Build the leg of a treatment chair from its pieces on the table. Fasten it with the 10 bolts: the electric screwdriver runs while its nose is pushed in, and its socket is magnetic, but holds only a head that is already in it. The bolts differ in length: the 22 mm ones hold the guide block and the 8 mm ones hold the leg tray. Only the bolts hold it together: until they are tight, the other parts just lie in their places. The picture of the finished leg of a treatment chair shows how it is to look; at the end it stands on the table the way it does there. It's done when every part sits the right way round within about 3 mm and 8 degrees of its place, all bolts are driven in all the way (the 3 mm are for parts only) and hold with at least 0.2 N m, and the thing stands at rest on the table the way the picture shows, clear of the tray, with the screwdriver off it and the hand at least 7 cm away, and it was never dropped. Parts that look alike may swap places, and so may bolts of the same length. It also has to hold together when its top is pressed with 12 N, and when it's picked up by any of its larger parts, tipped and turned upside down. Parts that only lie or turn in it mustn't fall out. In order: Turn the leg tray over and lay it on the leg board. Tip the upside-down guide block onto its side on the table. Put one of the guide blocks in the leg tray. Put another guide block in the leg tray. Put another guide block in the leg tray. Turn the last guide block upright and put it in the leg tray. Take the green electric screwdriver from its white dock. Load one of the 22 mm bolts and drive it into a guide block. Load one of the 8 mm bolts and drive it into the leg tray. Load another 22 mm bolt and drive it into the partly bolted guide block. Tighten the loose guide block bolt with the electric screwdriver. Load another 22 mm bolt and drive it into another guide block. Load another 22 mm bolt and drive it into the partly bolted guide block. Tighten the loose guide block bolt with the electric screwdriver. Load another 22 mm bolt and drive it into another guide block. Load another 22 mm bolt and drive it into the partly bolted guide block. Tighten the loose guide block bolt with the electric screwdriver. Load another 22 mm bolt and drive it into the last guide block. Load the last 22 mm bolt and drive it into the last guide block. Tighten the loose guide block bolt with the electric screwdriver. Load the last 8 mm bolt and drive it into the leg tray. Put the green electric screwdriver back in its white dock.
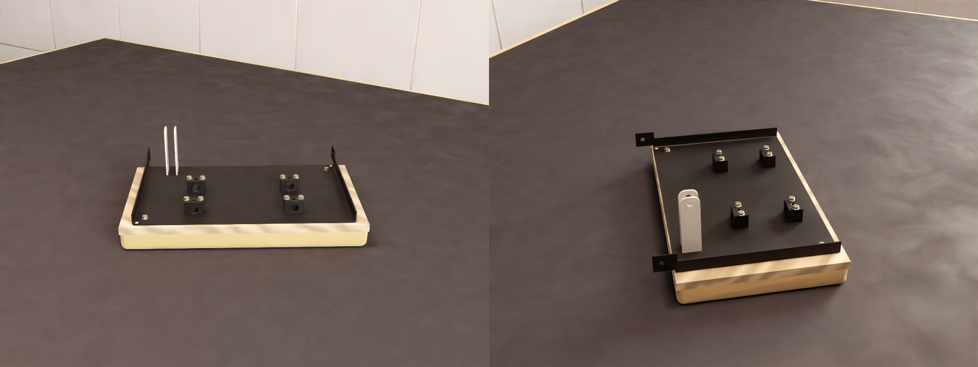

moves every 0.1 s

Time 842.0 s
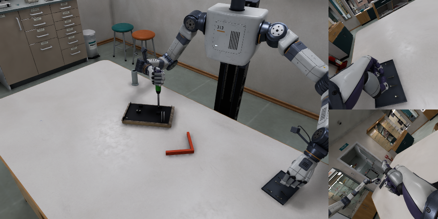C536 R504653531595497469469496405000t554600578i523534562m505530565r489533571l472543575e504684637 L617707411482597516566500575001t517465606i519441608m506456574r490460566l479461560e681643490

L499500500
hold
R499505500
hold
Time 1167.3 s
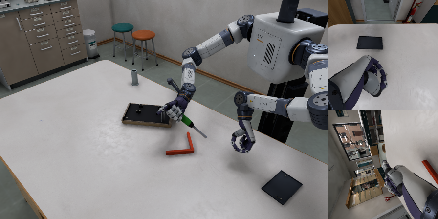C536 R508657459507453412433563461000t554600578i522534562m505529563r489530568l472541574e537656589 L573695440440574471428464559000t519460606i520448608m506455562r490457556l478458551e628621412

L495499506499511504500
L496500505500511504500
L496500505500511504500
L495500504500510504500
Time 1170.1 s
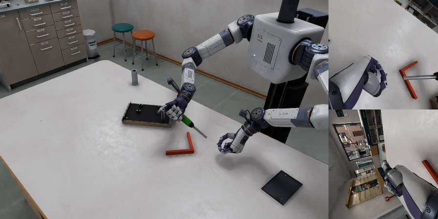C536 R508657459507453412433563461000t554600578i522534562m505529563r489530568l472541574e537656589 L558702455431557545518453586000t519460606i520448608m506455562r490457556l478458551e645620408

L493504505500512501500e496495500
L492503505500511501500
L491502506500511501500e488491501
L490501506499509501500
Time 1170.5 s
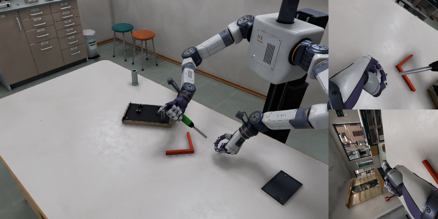C536 R508657459507453412433563461000t554600578i522534562m505529563r489530568l472541574e537656589 L555703458438556555531453583000t519460606i520448608m506455562r490457556l478458551e642618408

L490499505499508501500e485490502
L490497505498506501500
L491497503
L494497503499502500500
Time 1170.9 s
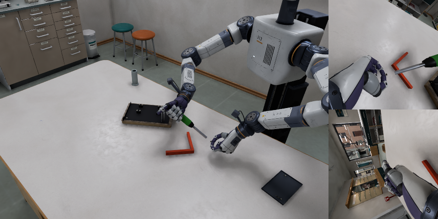C536 R508657459507453412433563461000t554600578i522534562m505529563r489530568l472541574e536656589 L551702459441556558537455581000t519460606i520448608m506455562r490457556l478458551e637615409

L497498501
hold
hold
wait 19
L498498501500499500500
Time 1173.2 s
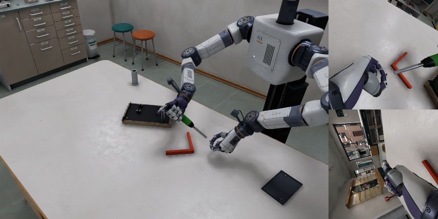C536 R508657459507453412433563461000t554600578i522534562m505529563r489530568l472541574e536656589 L551702460442557558537455581000t519460606i520448608m506455562r490457556l478458551e636615409

L494495503499498501500
L491493505499497502500
L492494505
L494495503t500496497
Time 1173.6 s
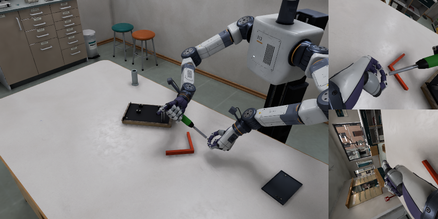C536 R508657459507453412433563461000t554600578i522534562m505529563r489530568l472541574e536656589 L548700461439556556536457583000t519460606i520448608m506455562r490457556l478458551e634615410

L496496501
L497497501
L499498501i500504498
L500498501499500500500
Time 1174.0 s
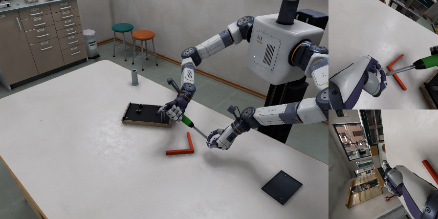C536 R508657459507453412433563461000t554600578i522534562m505529563r489530568l472541574e536656589 L547699462439556556536457583000t518460606i519448608m506455562r490457556l478458551e633614410

L500499501499501501500
L500499501498503502500
L500500499497506504500
L499500498495508506500
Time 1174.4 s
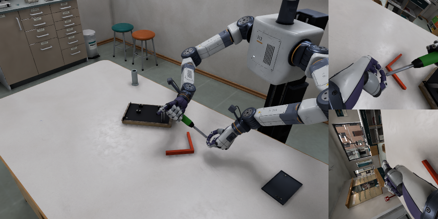C536 R508657459507453412433563461000t554600578i522534562m505529563r489530568l472541574e536656589 L547698462440556557540460582000t518460606i519448608m506455562r490457556l478458551e633614410

L499501498495507506500
L500500499496506505500
L500500499
hold
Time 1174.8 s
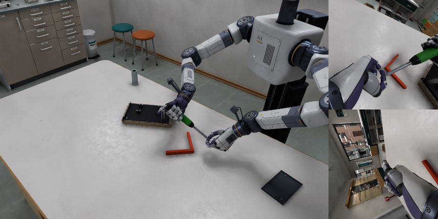C536 R508657459507453412433563461000t554600578i522534562m505529563r489530568l472541574e536656589 L546699461441555559549467581000t518460606i519448608m506455562r490457556l478458551e636616410

hold
L502501500
L503502499
L504503499
L505504499
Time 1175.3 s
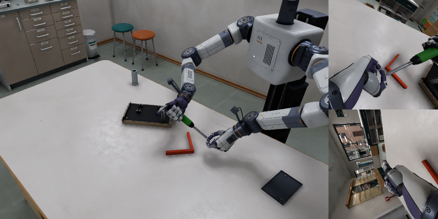C536 R508657459507452412433563461000t554600578i522534562m505529563r489530568l472541574e536656589 L547699461441555559549467581000t518461606i519448608m506455562r490457556l478458551e636617409

R500499500 L504503499
L503502499
hold
hold
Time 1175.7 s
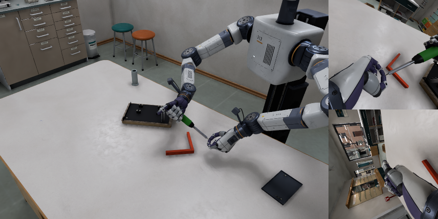C536 R508657459507452412433563461000t554600578i522534562m505529563r489530568l472541574e536656589 L548700461441555559549467581000t518461606i519448608m506455562r490457556l478458551e637617409

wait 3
L500500500t500496498
Lt500498499i500501499
Lt500501500i500499500
Lt500503500i500497500
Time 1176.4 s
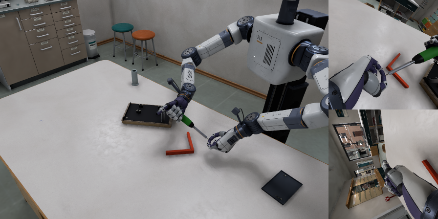C536 R508657459507452412432563461000t554600578i522534562m505529563r489530568l472541574e536656589 L548700461441555559549467581000t518461606i519448608m506455562r490457556l478458551e637617409

Lt500506500i499495500
Lt500507500i499491500m500501504r500500503l500501503
Lt499504500i499493500m500502507r500501504
Lt499502500m500501508r501503505l501502506
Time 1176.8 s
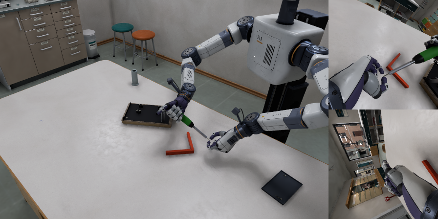C536 R508657459507453412433563461000t554600578i522534562m505529563r489530568l472541574e536656589 L548700461441555559549467581004t518467606i518440608m506456566r490458558l478459553e637617409

Lm500501507r500502505
Lm500500505r500500504l500500503
L501501500m500500502r500499503l500500502
Lm500499502r500500502l500500502
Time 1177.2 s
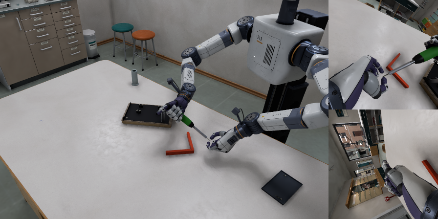C536 R508657459507453412433563461000t554600578i522534562m505529563r489530568l472541574e536656589 L548700461441555559549467581005t517467606i518438608m507457573r490459564l478460557e637618409

Lr500500502
hold
Lr500500501
hold
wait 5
